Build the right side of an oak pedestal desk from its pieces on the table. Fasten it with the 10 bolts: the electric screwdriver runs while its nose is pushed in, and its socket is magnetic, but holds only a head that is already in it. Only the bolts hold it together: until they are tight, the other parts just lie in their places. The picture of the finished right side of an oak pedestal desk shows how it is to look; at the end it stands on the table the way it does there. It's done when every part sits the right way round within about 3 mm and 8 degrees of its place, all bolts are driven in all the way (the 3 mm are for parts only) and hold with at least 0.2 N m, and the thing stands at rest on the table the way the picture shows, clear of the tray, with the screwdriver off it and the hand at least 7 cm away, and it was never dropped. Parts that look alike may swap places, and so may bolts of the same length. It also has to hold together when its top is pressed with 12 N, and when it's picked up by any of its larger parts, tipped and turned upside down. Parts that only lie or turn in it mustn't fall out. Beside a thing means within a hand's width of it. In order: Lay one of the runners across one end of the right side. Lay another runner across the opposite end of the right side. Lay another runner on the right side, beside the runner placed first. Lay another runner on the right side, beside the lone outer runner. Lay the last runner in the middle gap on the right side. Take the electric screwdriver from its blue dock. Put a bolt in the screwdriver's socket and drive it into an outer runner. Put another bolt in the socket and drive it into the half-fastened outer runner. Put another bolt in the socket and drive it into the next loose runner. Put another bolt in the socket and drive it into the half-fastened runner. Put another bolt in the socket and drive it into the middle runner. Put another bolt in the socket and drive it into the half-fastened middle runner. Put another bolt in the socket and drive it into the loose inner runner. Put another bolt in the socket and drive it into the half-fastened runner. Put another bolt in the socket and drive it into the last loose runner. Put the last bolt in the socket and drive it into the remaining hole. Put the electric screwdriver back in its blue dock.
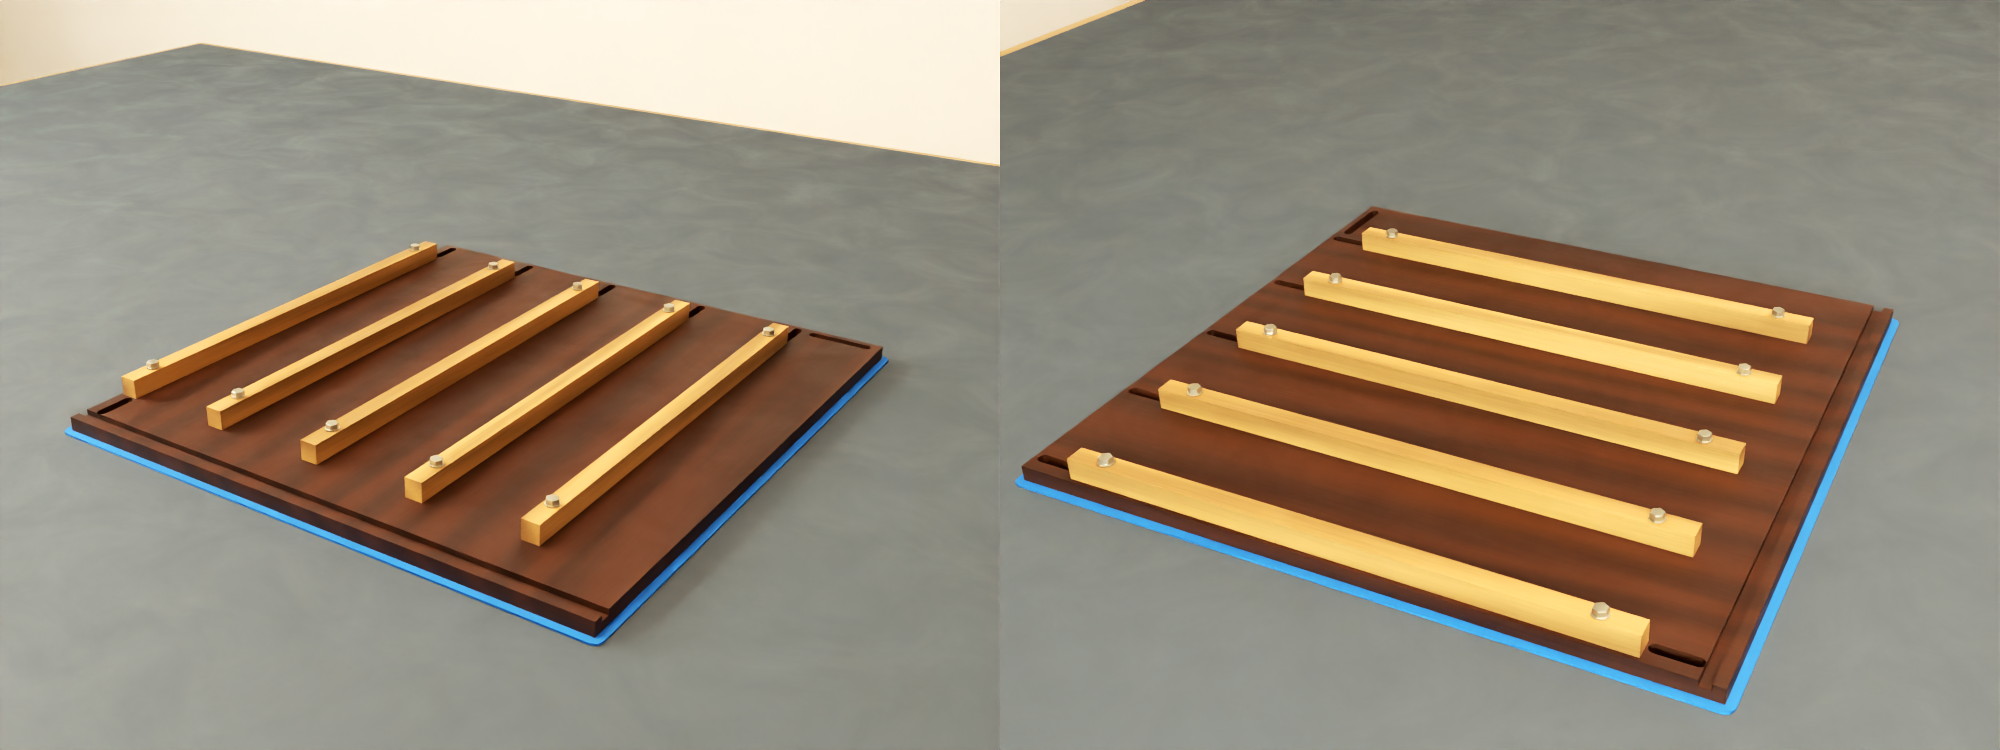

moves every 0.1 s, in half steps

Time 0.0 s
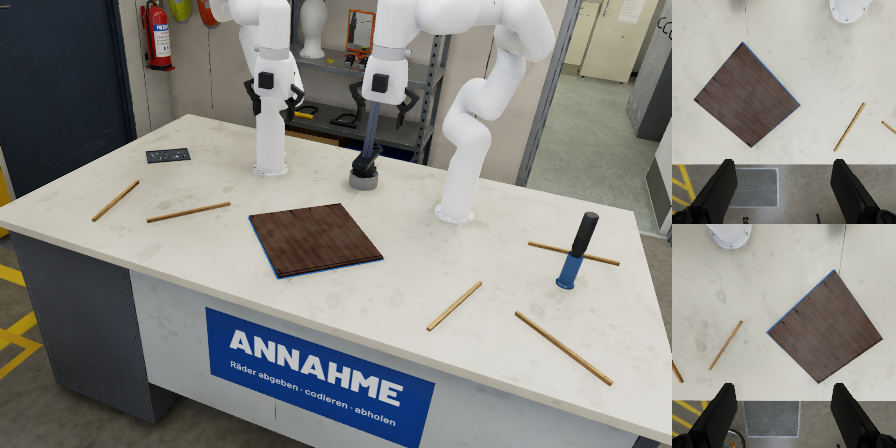C532 R468625578499600500593501464089e435569679 L537613546500600500593500464089e626564601

hold
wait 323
R492504501500506500460
R477512500500516500460
R454522500500532500460
R432532503500546500460
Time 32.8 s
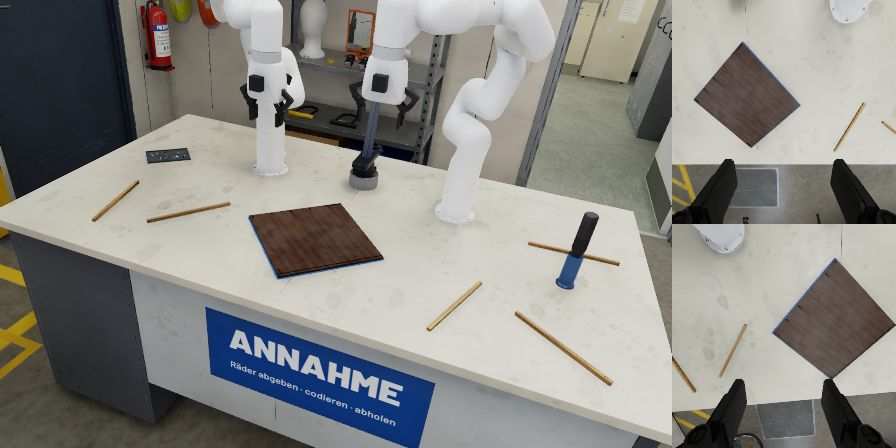C532 R462628578499600501586501449070e435570681 L537613546500600500593500464089e626564601

R416540503500558500460
R409546502500564500465
R406548503500566500500
R409546502500566500500
R408546504499566502500
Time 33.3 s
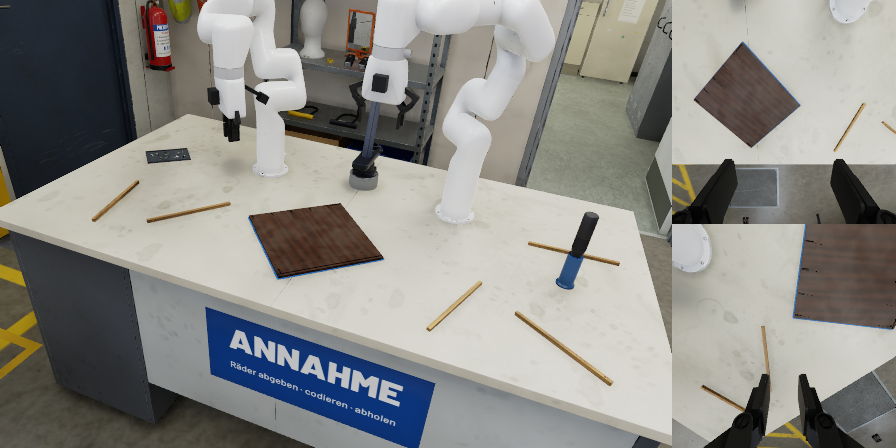C532 R437640579500600501542501409030e440570685 L537613546500600500593500464089e626564601

R409544505499564502500
R407544506499566502500
R411544504500564500500
R408546504500566500500
R405546502499568502500
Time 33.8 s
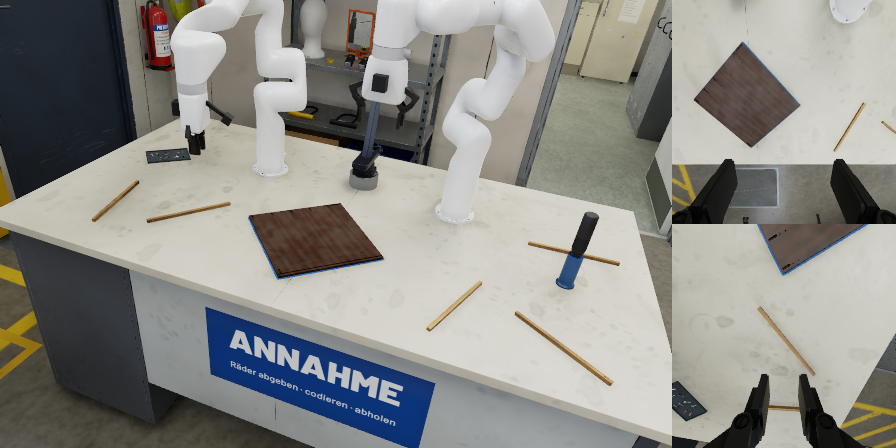C532 R412652580501600501482501402030e446567679 L537613546500600500593500464089e626564601

R408544501499566502500
R406546503499566502500
R402548502499566502500
R405550502499566502500
R408546501499564502500
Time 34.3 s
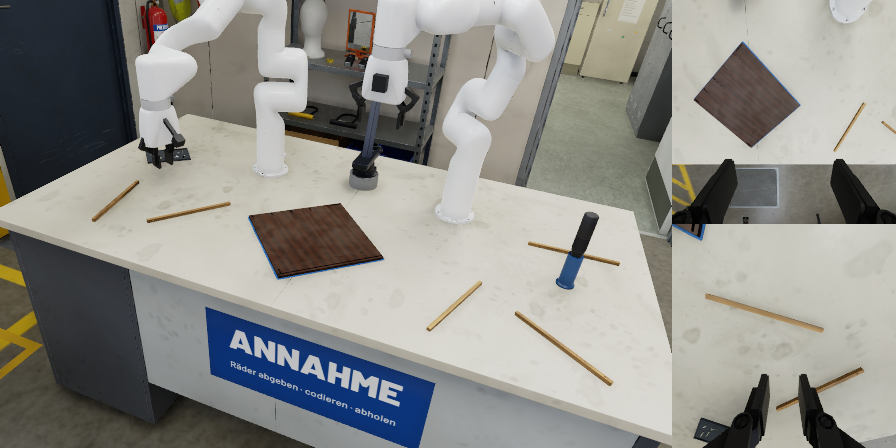C532 R387665581501600501428501430030e449564660 L537613546500600500593500464089e626564601

R408546504499566502500
R406544503499566502500
R406546503499566502500
R408548501499566502500e486542385
R408548501499566502500
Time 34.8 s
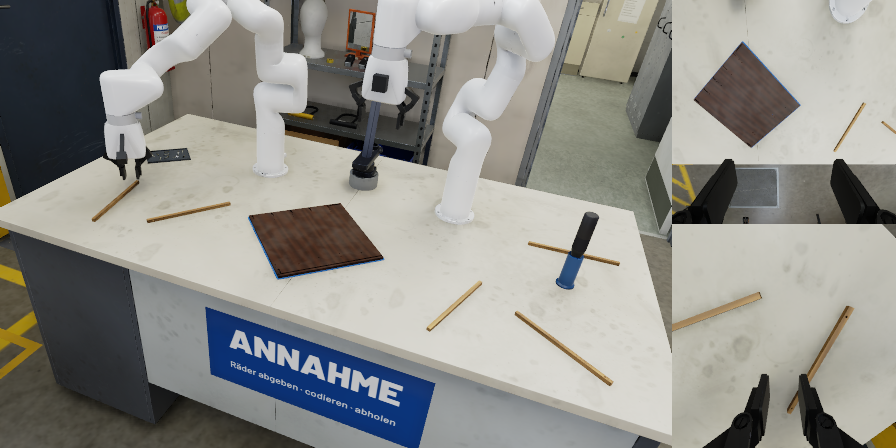C532 R365676582501600501402501479030e447570631 L537613546500600500593500464089e626564601

R417548499499560502500
R429550500499550502500
R456546498499532502500
R477536497499516502500
R494524498
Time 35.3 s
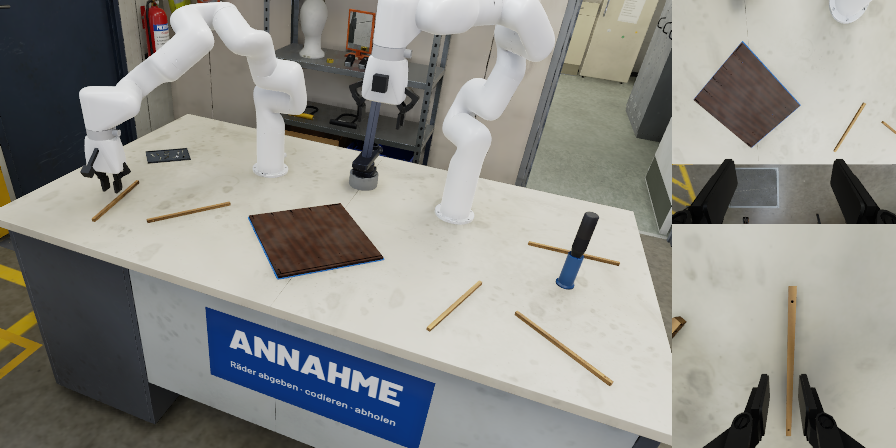C532 R349689582501600501402500518030e439581615 L537613546500600500593500464089e626564601

hold
R502504501500500500500
hold
hold
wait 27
R498504499
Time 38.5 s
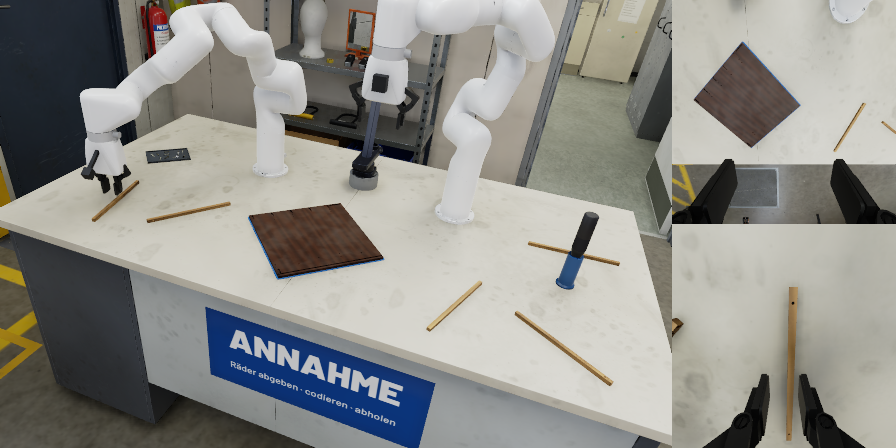C532 R349689582500600501402500517030e439581615 L537613546500600500593500464089e626564601

R493514499
R489524501
R490532503
R493534499
R494530501
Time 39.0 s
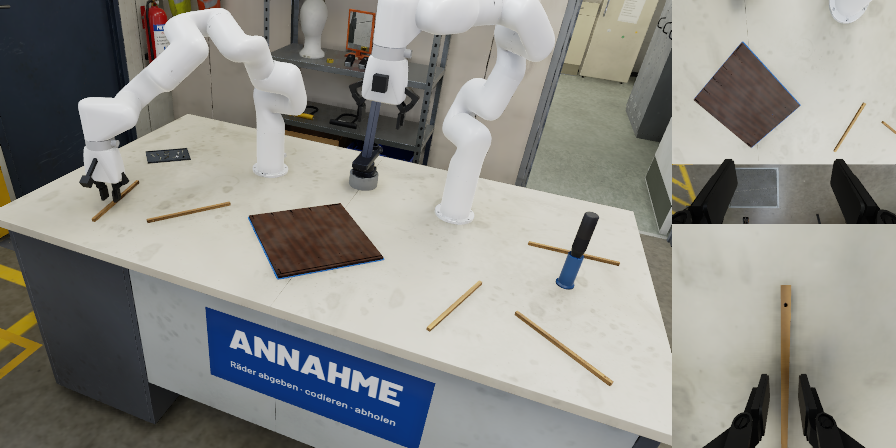C532 R347697582501600501402501517030e436585612 L537613546500600500593500464089e626564601

R497524500
R496518502
R500514500
hold
hold
R499500502500502500470
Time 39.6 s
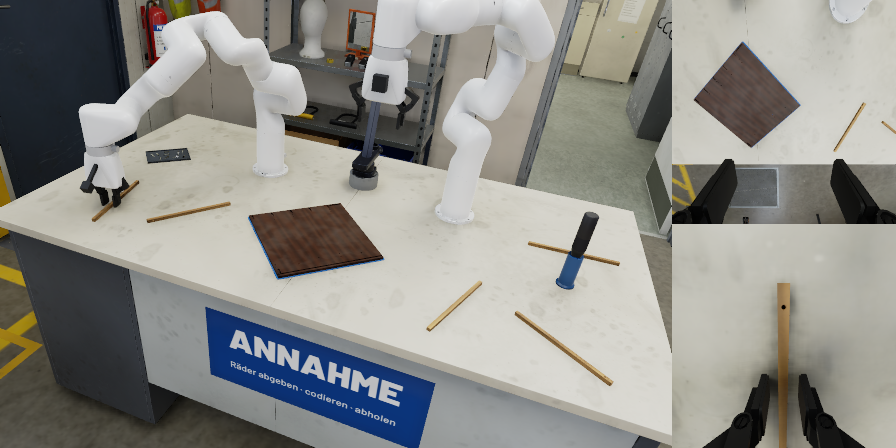C532 R347700582501600501402500517030e434587611 L537613546500600500593500464089e626564601

hold
hold
hold
hold
hold
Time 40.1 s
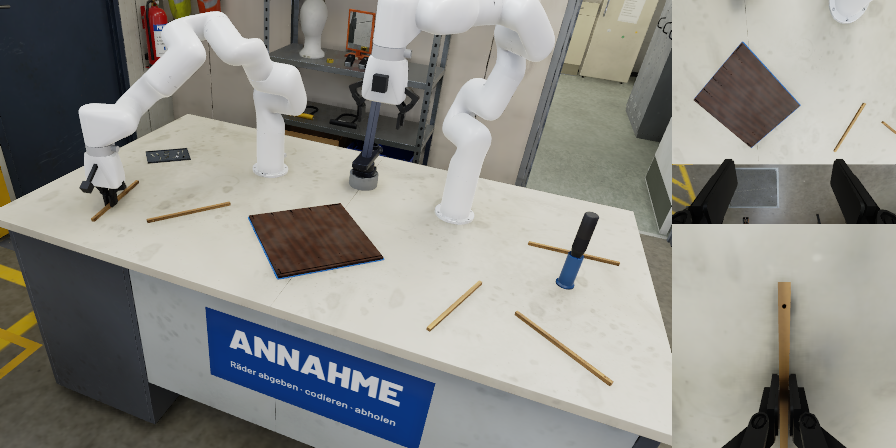C532 R347700582501600501402501518009e434587611 L537613546500600500593500464089e626564601

hold
hold
hold
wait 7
R501490498
R501472498
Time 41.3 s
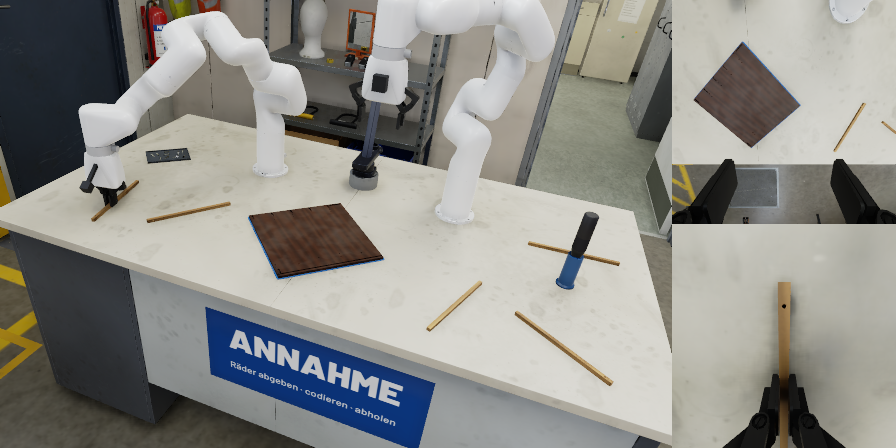C532 R347700582501600501402501518008e434587611 L537613546500600500593500464089e626564601

R502450497e519480512
R510438497498500499500 L500500500500500500460
R534440489498502496500 L497506498502492501460
R564454484496508492500 L491516493502482504460
R592474470494508488500 L483532486505466507460
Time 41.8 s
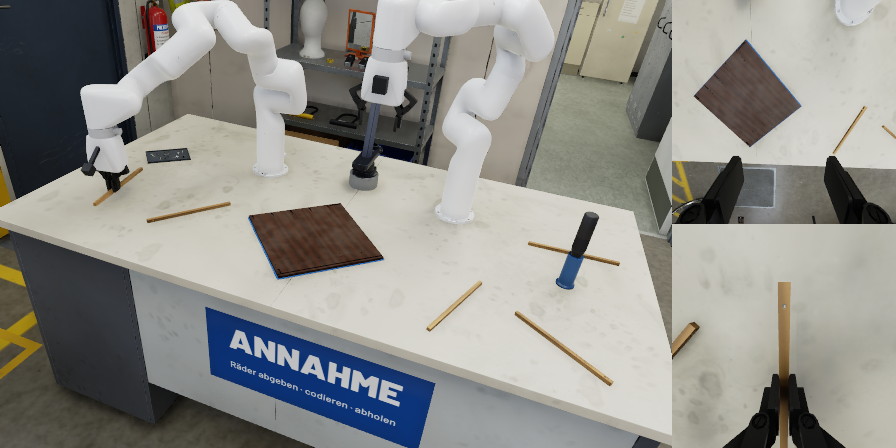C532 R351687581502600499402502520008e441579617 L536613546499600500595501468079e625564601

R598480465493510489500 L476544482508450509460
R601486465494510488500e538470535 L470554477513438510465
R600488464494510488500 L464558477515434510500
R598488465493510487500 L464560477517434508500
R601486465493508487500 L466562476517434508500
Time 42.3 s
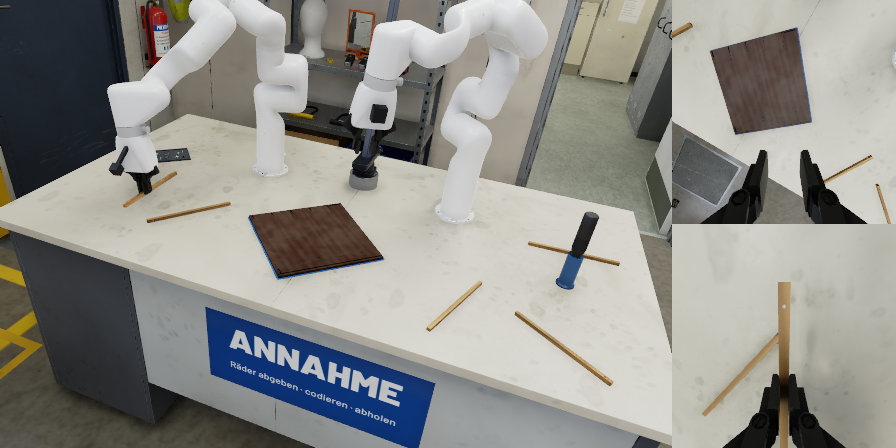C532 R380682571512599491405515529008e450570628 L527628540489599509597508524029e619563599

R604486465493508487500 L464562474519432508500
R601484462494510488500 L464562477519432508500
R601484465495510486500 L464560477521432506500
R600484464495508486500 L464558477525434504500
R603484466494510485500 L466558476526434503500
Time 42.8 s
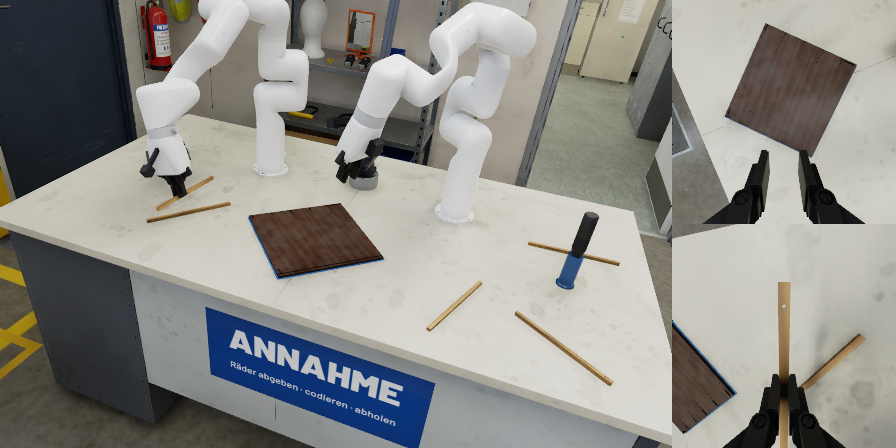C532 R407678561523596484411527536008e453566641 L518644534477596518564501577030e608563594

R601486468493510487500 L469558475527434501500
R603488469493510487500 L466558478530434501500
R604488467495508486500 L467560477531436499500
R601488468495508486500 L466556476531438499500
R606484466495508486500 L466558476534438496500
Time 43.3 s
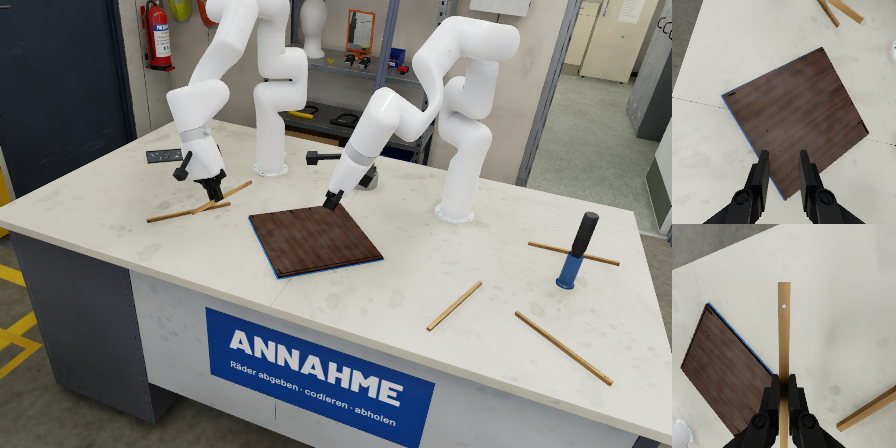C532 R435674552533592477418540542008e453564649 L509660528465590526509475596030e595566587

R600486469495508486500 L464556477534440496500
R599482468494510485500 L464556477537442496500
R601486468495510486500 L466560478539442492500
R598486465495508486500 L465556480539444492500e446534468
R593488466495508486500 L466552478536448493500
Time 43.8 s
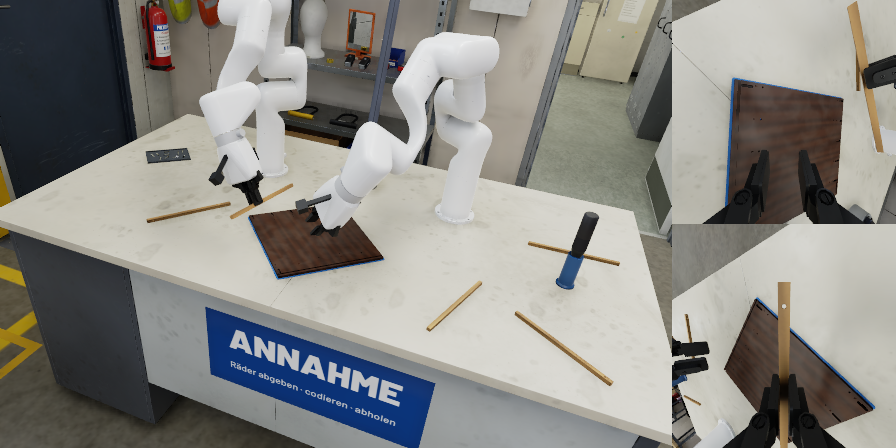C532 R462670544542586471428551546008e456564649 L499675522454582534458446573030e581574577

R583490469496506489500 L473550479533456493500
R570492476497504490500 L478538483528466494500
R548494484498504493500 L487528490519476495500
R523494490 L491512495510488497500
L497504498503496500500
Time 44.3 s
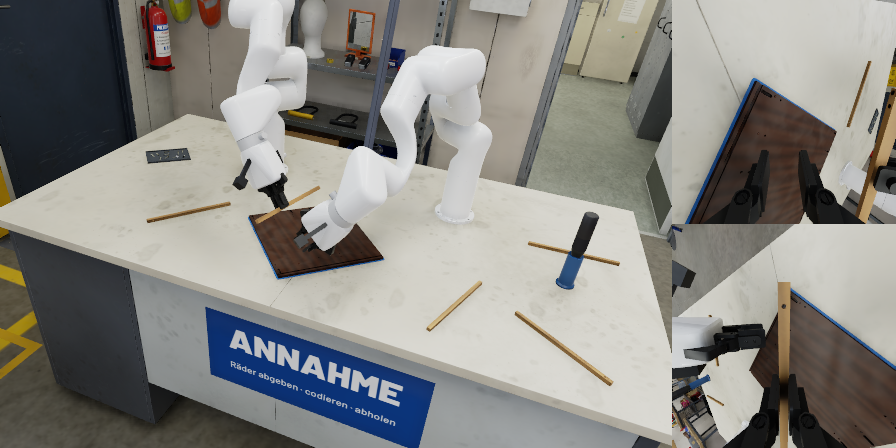C532 R478668538547582467434557548008e459564646 L494684518448577538438436545030e574581571

R500500500
hold
L500500500
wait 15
R500500500501504498500 L507500498500498500500
R497504500507510498500 L523500490501496496500
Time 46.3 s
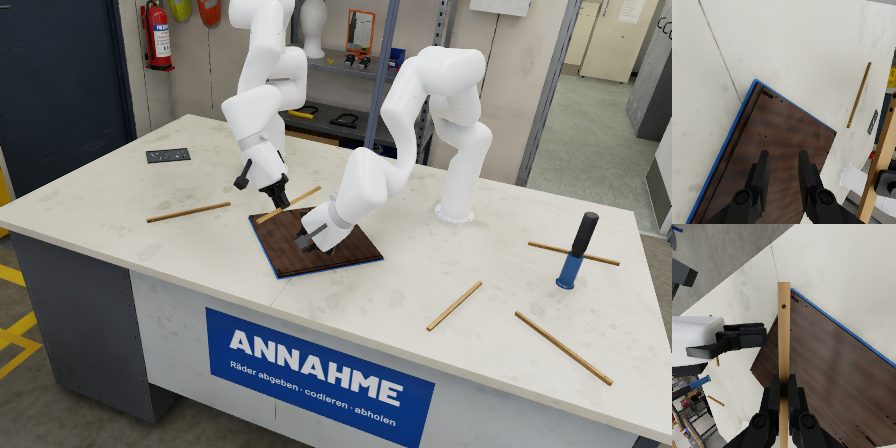C532 R478668538546582466434557549008e459564646 L494684518448577538438436545030e574581571

R495508503514518498500 L547500479502492491500
R492512507521528499500 L574500467503488487500
R491514508525536497500 L588502462504484485500
R490516510528540497500 L595498457504482482500
R490514510528542497500 L597500457502482481500
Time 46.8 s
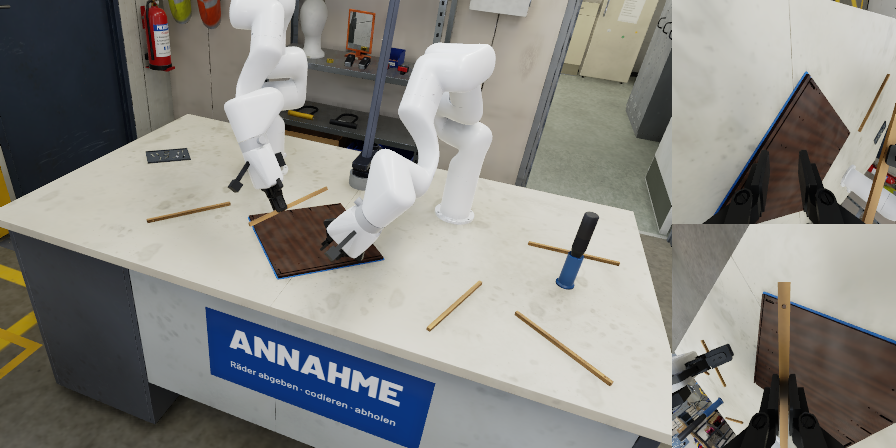C532 R476671540540587471453547575008e459564645 L513684509453582533426443535030e579577571

R490514510527544498500 L601500455502482481500
R488514509526544500500 L602504458502480481500e512494497
R490516510526544500500 L600502459502480481500
R489514507524546499500 L593498459502482481500
R488514509524548501500 L599498455502480481500
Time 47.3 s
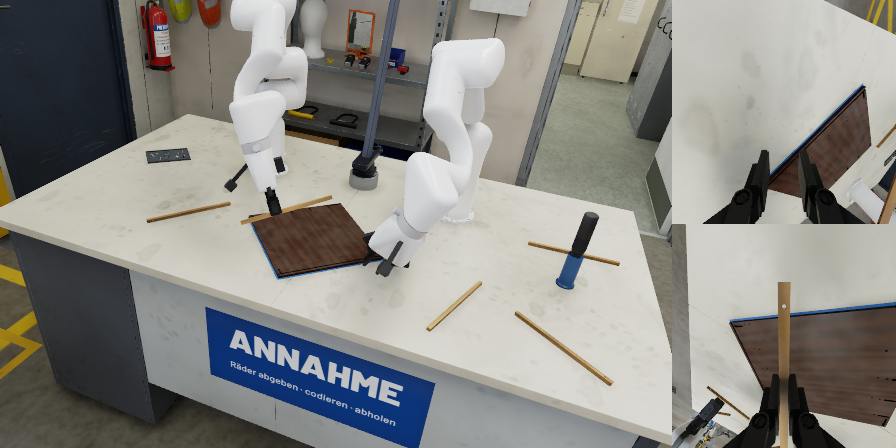C532 R473675542530593478490526596008e460565644 L540684498462588527412456519030e584575570

R488514509522546502500 L599500455501480483500
R488514509520546503500 L600500456500480484500
R487514510520548503500 L603500456500478484500
R488514509520548503500 L601502455500478484500e501508486
R488514509518548504500e515504491 L600502456500480484500
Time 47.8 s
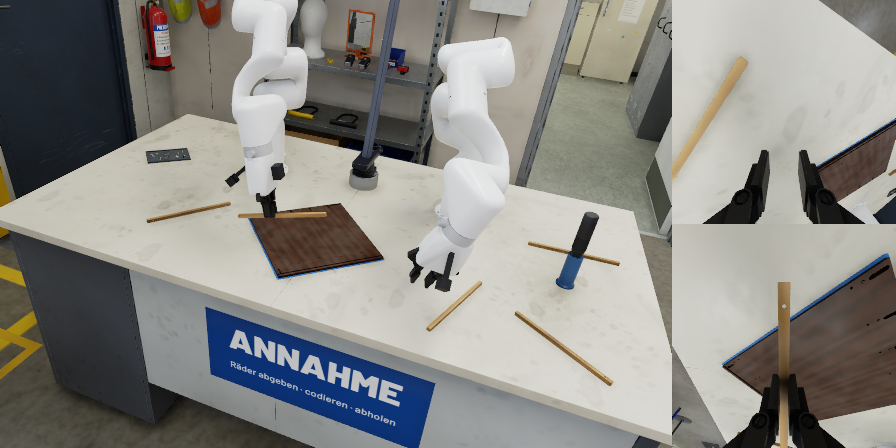C532 R470678545521597485528509596008e461565642 L565684487470593521405468503030e587576567

R488514509516548505500 L602500458498480483500
R487514510518550506500 L607500454498478483500
R485514509517550508500 L603502453497478485500
R488514509514550508500 L599504455497478485500
R488514509511550509500 L600500454497476485500
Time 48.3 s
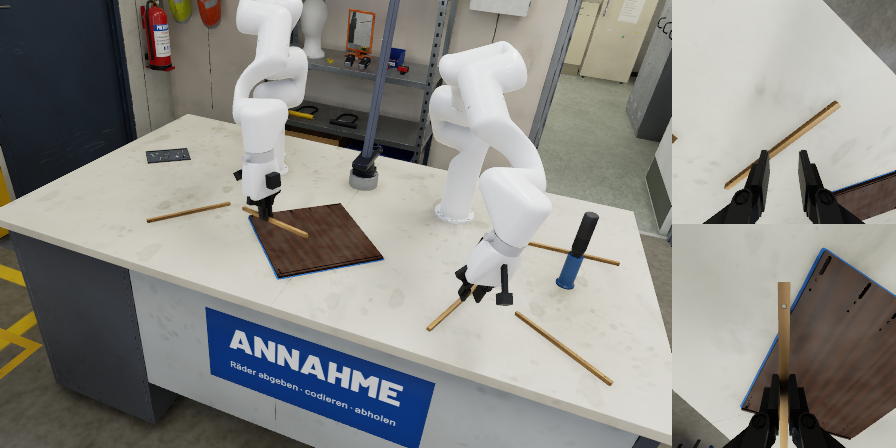C532 R467682547510599493567499574008e465566640 L592685475480597514403482484030e588579560

R489516507511548509500 L599498455495476486500
R491520508511546509500 L604496455495478486500e506524467
R491528508509540507500 L606498456495478486500
R495542506505526507500 L600502459494478488500
R499550504502514504500 L600502459493478487500
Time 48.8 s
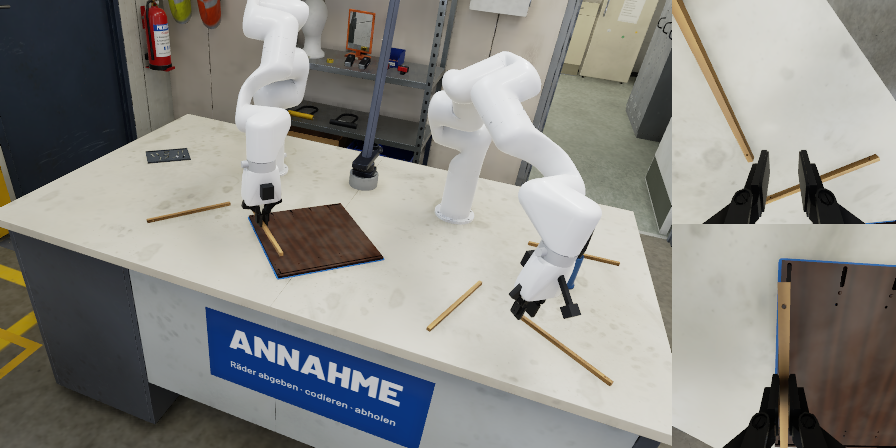C532 R464690549500600500592500540008e470568635 L622684462491599507408494462030e591586551

R499542502 L603502459494476488500
R497528500500502500500 L596506458493478489500e521536460
R500514500 L591512462492480491500
L562520470493486492500
L536524483497492495500
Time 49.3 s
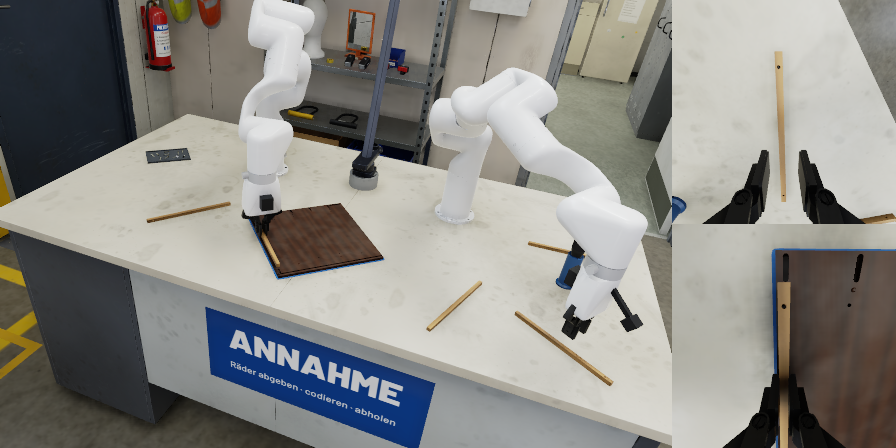C532 R464696549500600501593500537008e474571630 L645686453498600501415499447030e597595541

L513524490
hold
hold
hold
hold
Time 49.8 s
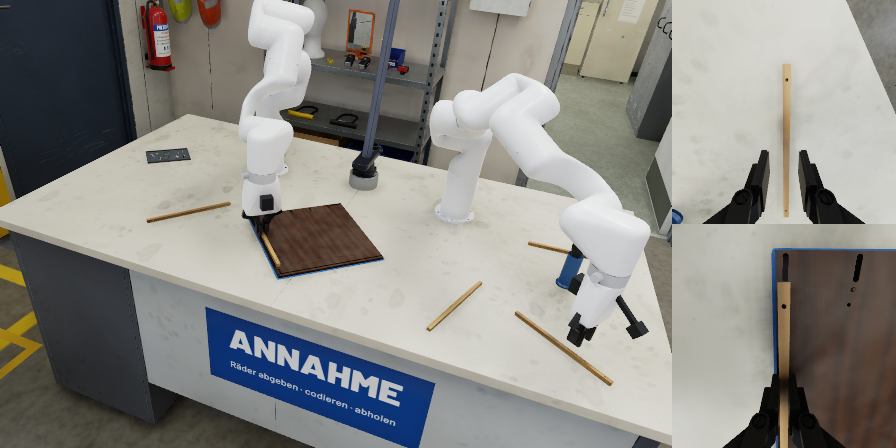C532 R464696549500600501593500538008e474571630 L648690451500600500417500445030e598597540

L500500500
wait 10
R499502502500502500500
R497504500
R497506500
R498506499
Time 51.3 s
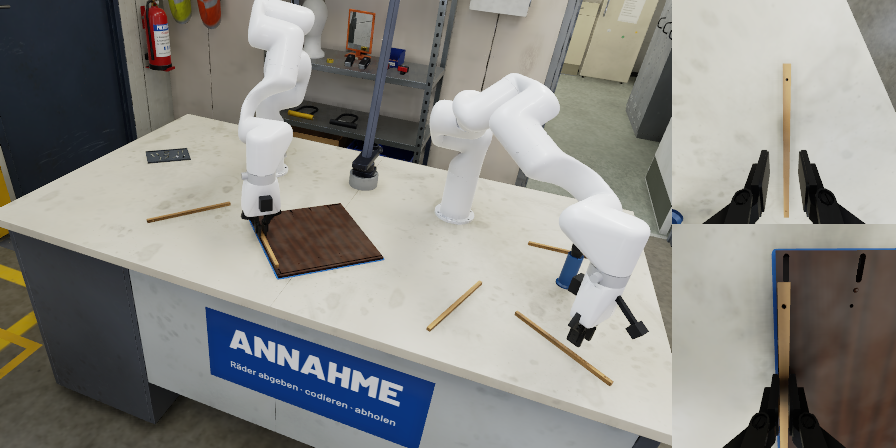C532 R464697549500600501593500537008e474571630 L648690451500600500416500445030e598597540

R501506498
R500506500
R500506500
R500508500
R500508500
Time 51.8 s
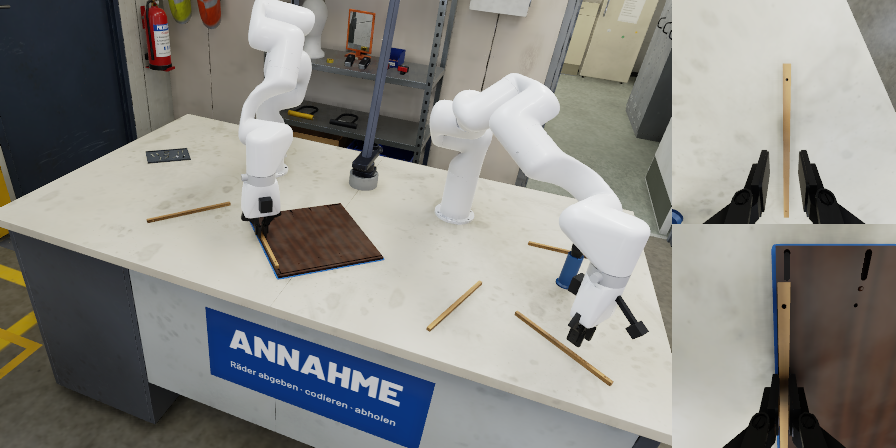C532 R464698549500600500593500537008e474571629 L648690451500600500416500445030e598597540

R499510502
R500500500500500500500
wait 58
R500500500500500500522 L498508499
L497524498
R500498500 L496538499
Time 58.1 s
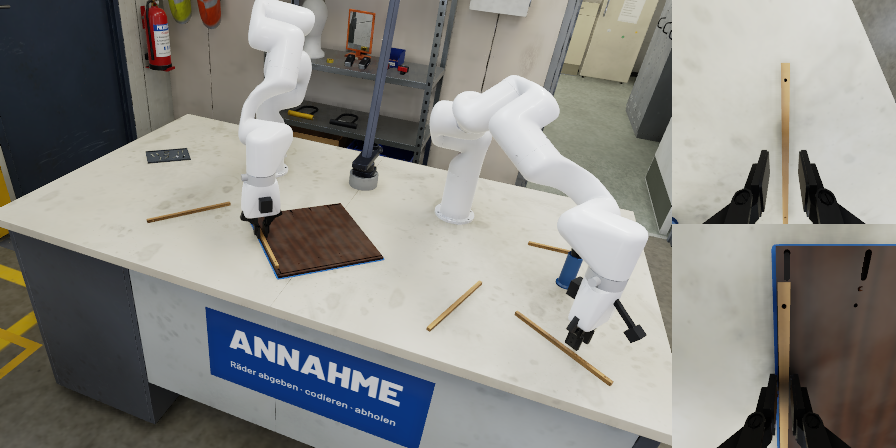C532 R464698549500600500593500537018e474571629 L647693451500600500416500445030e598598539

R500496500 L497538498
R501486498 L500534497
R501470498 L500530500
R500452497 L497520500500500500470
R497442500 L499508502
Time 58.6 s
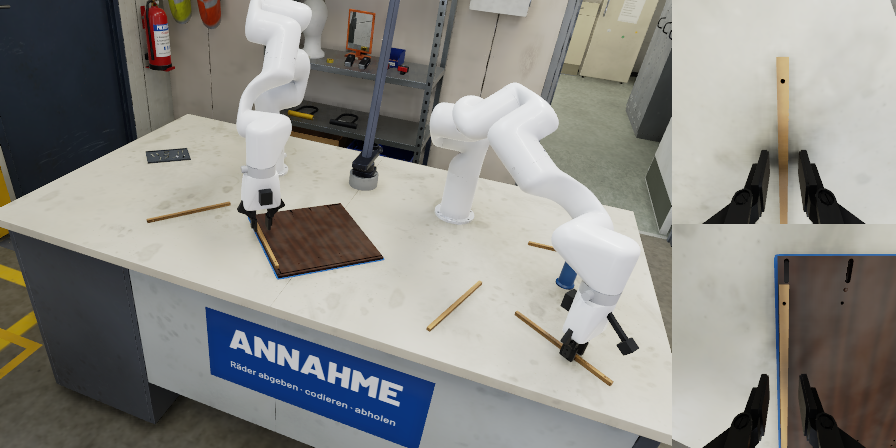C532 R464692549500600500593500537030e471569633 L647700450500600500416500445030e598601537

R499446502 L500502500
R502462501502500501500
R502480501
R501488498
hold
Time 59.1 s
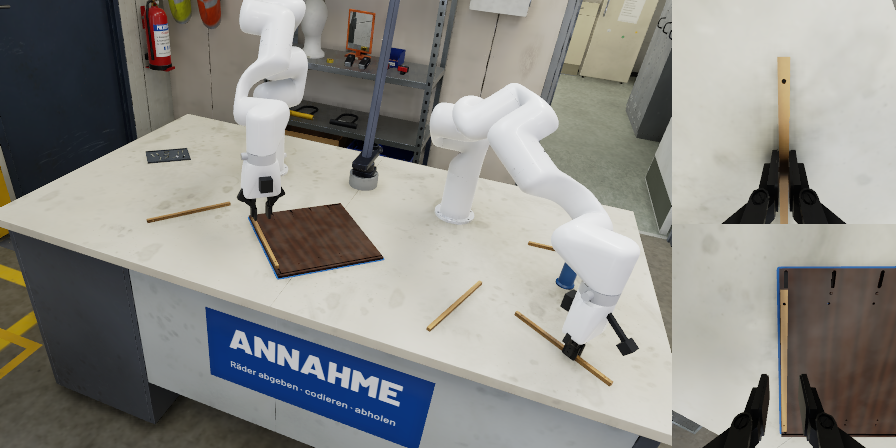C532 R464683549499600500593500537030e467567639 L647701450500600500416500445009e598601537

hold
hold
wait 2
L500498500
L500484500
L499466502
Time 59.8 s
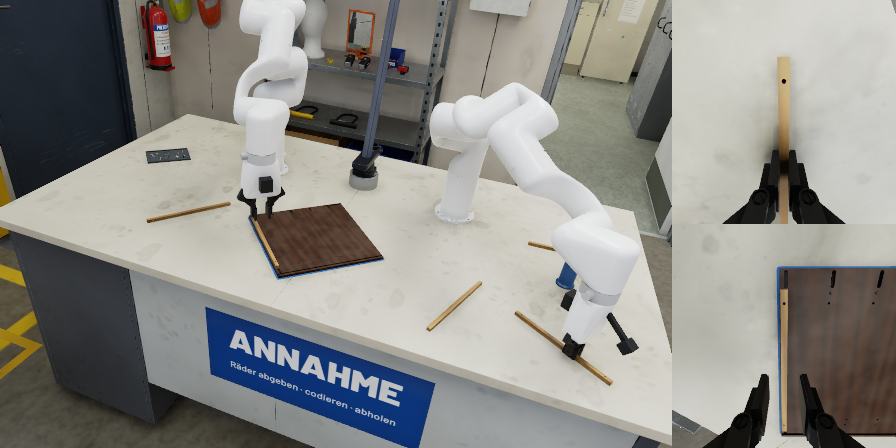C532 R464683549500600500593500537030e467567638 L647700451500600500417500445008e598601537

L496444502
L485436509499502502500
L462444523499504504500
L436464536500506510500e474454543
L413482546500508513500
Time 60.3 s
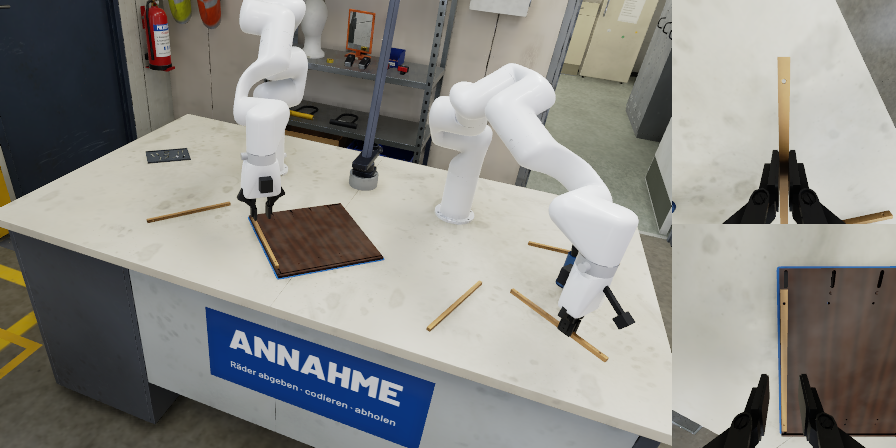C532 R464683549500600500593500537030e467567638 L641687454498600499416497447008e595590545

L410484547499508512500
L411488549499508512500
L407492551499510512500
L402488553497510513500
L405486553497508513500e499460563
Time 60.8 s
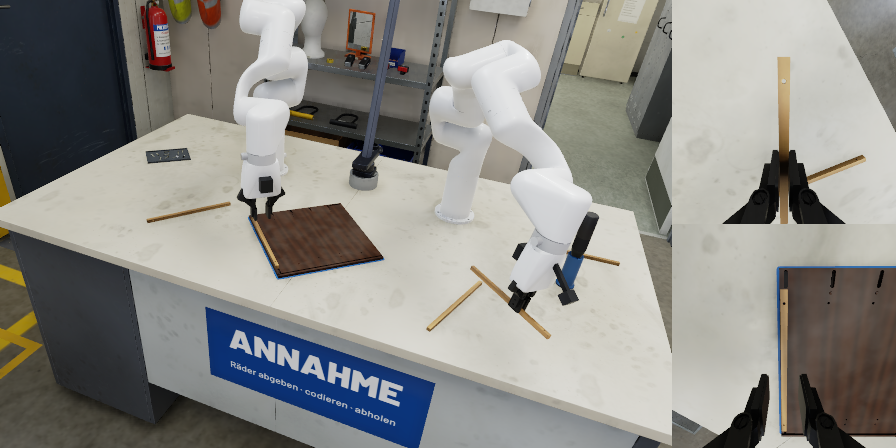C532 R464683549500600500593500537030e467567638 L617683467486599497412487454008e591578561

L407486554497508513500
L404486554499510512500
L405484553496510512500
L404488554496508512500
L408488552497508513500
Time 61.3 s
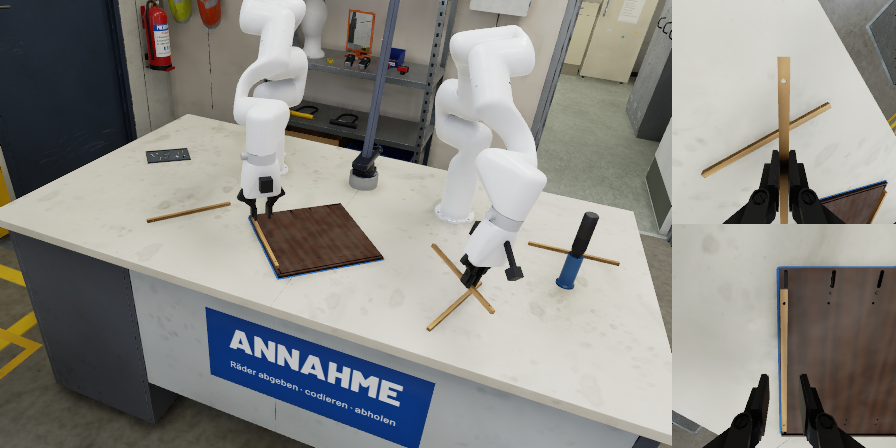C532 R464683549500600500593500537030e467567638 L589679483474596495411474462008e597568577

L407486551497510513500
R507500498501502496500 L411486549496508512500
R515500497501504488500 L407486551495508513500
R526500493503506480500 L404488552496508512500
R534502489507508472500 L408488550496508512500
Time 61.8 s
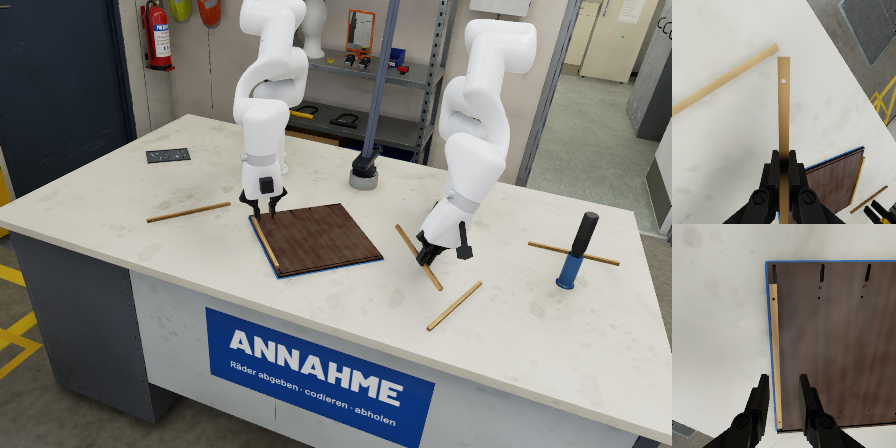C532 R467683548507600502594493534030e467567637 L564676496463593494412463470008e606564587

R542502485507510468500 L404486552495508513500
R546502483507512465500 L407486551493508512500
R546500483508512463500 L405486553493508512500
R544500483508510463500 L407488551496508512500
R545502485508510463500 L407488554495508513500
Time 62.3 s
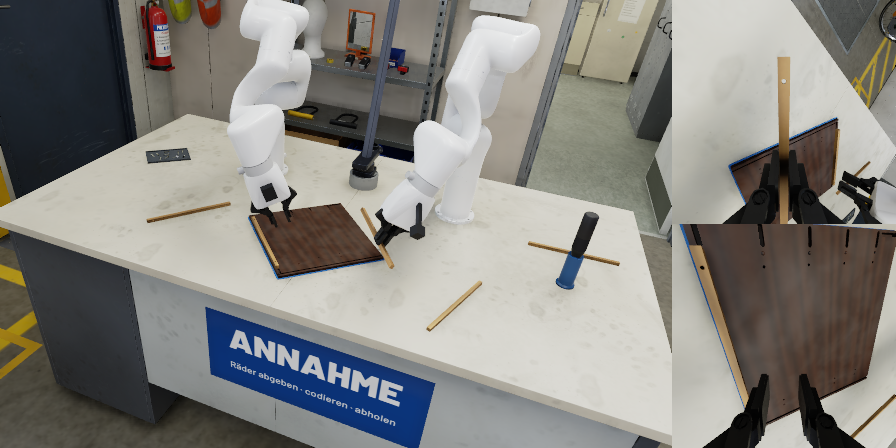C532 R478683544538592507589462523030e470571629 L539672510452587493415452479008e609564591

R544502486510510465500 L411486555493508512500
R541500486510508467500 L421488550494506511500
R533500487509508472500 L428490540495506509500
R525500494506506479500 L449494526495504506500
R517500495504504485500 L465494518496504505500
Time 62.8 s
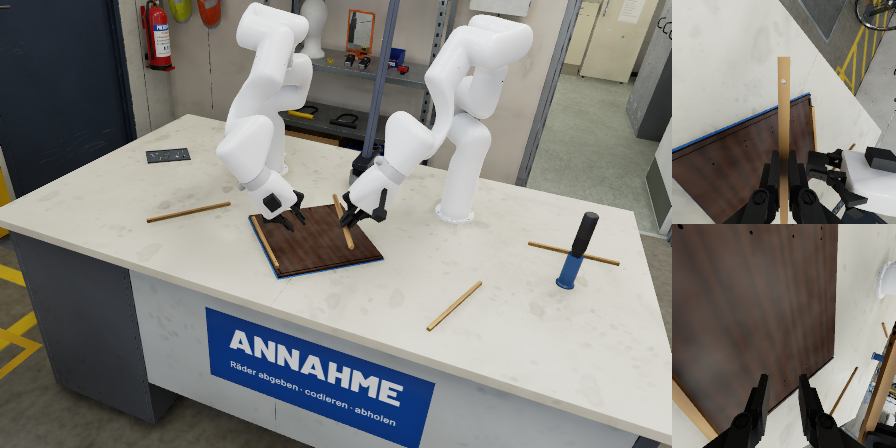C532 R488684541561579510578438513030e470575621 L519669522444582491419443487008e606564593

R508500496 L481498511
R503502500 L495500503
hold
hold
hold
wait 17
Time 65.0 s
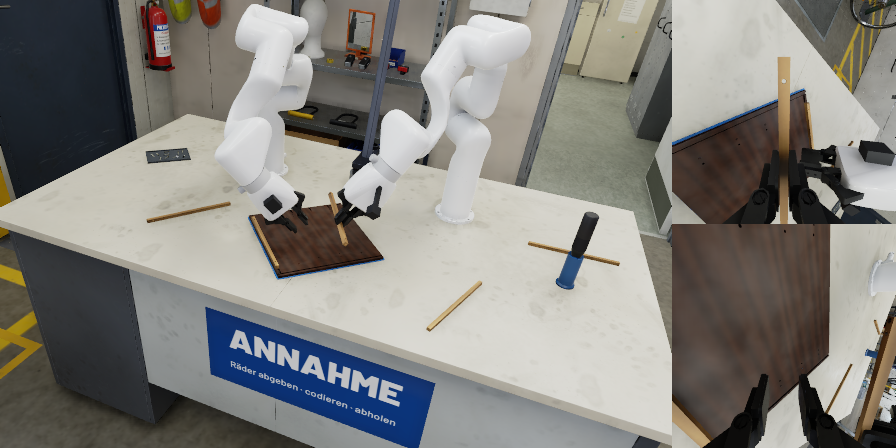C532 R489684540563577510576436512030e470576620 L517669523443582491419442488008e606564593

R488500506496494502500 L504502501501498496500
R470498515489486504500 L510506503503496490500
R443496527478474508500 L519512505506494482500
R422498538470464512500 L528518509510492475500
R411498545468458515500 L530522516511490470500
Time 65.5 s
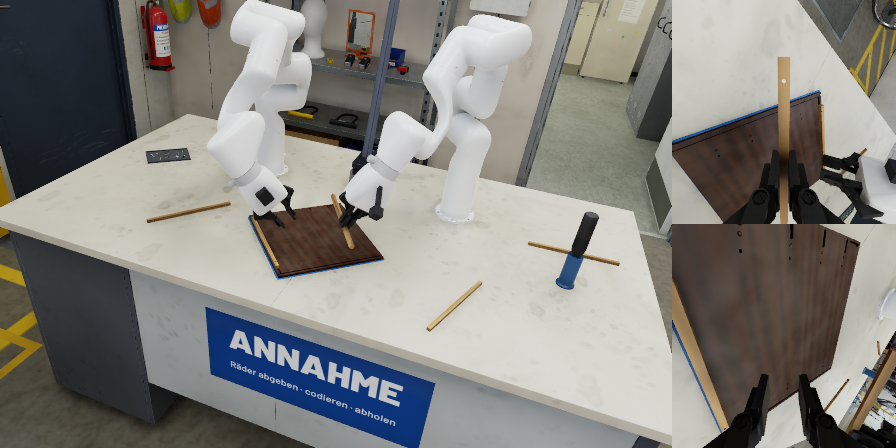C532 R479683546557581509575443534030e466572624 L521671524454589493413454482008e606564593

R406498548468452515500 L531524519510488467500
R403496549468450515500 L529526528510488465500
R401498552469448517500 L528530535510488465500
R402498550472448519500 L518534555507488468500
R407498551475446519500 L507536572508488471500
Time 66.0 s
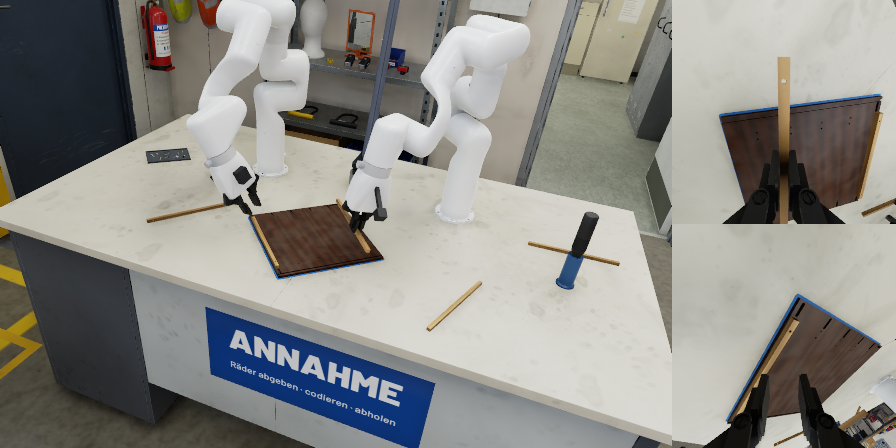C532 R453683559541591507554470578030e459567637 L528679533483599497407483469008e605564593

R404498552476446517500 L495534588506492477500
R402498550478444518500 L491530589504494482500
R405498547481446518500 L490528578501496488500
R403496546482446519500 L489532563501498493500
R402494548484444520500 L494540543501498496500
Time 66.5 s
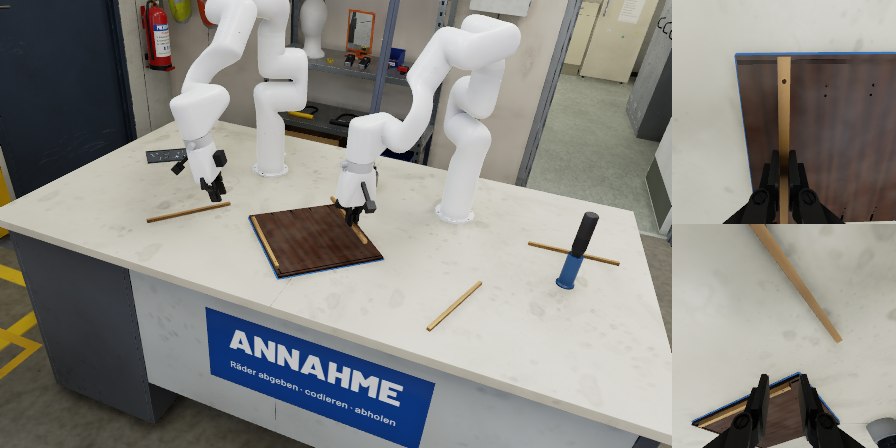C532 R430682571526597504516492598030e452564649 L526687553498600499407498464008e601564594

R405494547487442520500 L496544528
R406494548490442520500 L499538512
R406494548491444521500e482500539 L501530506
R411502545494448518500 L500518503500500500500
R426510539496456515500
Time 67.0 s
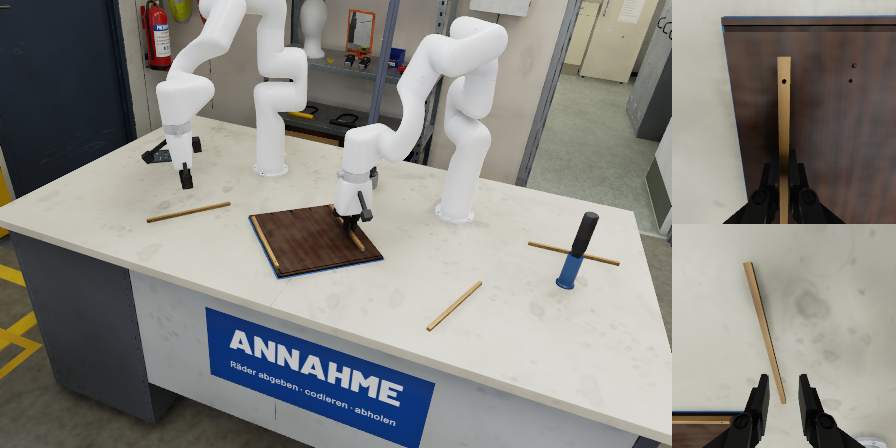C532 R402681585506600501460501592030e448564659 L525697558500600499407499463008e594566593

R453520527499470512500
R476522511
R494518501500496503500
hold
R501502498
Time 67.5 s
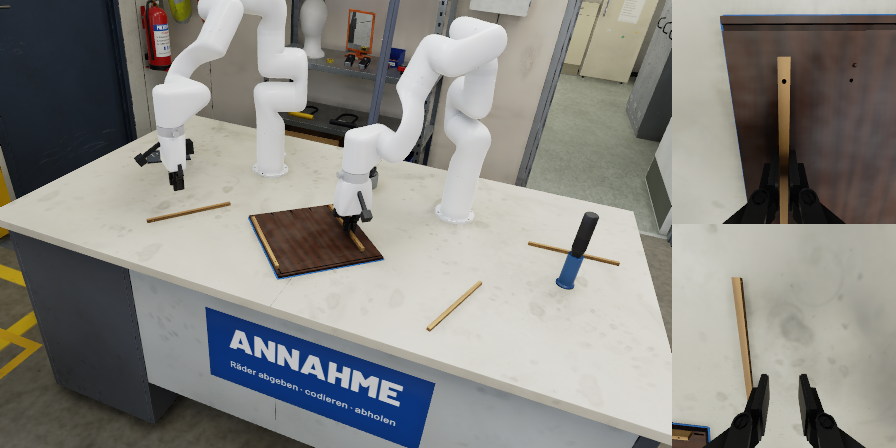C532 R395685589501600500448500585030e448564656 L525697558500600499407499463008e594566593

hold
hold
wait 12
L500502500
L497504500
L499508502e488502506
